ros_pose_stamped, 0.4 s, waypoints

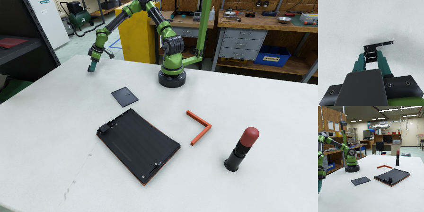R -320 -407 52, -17 -47 -87, -94 34 0, 31. Camera 678 -441 542, -65 33 -69, 47 88 -2
pose: {position: {x: -0.3200, y: -0.4065, z: 0.0518}, orientation: {x: 0.553, y: -0.792, z: 0.149, w: 0.213}}
gripper: {position: 0.0313}

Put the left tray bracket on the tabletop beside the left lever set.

pose: {position: {x: -0.2428, y: -0.3499, z: 0.1665}, orientation: {x: 0.517, y: -0.833, z: 0.153, w: 0.123}}
gripper: {position: 0.0254}
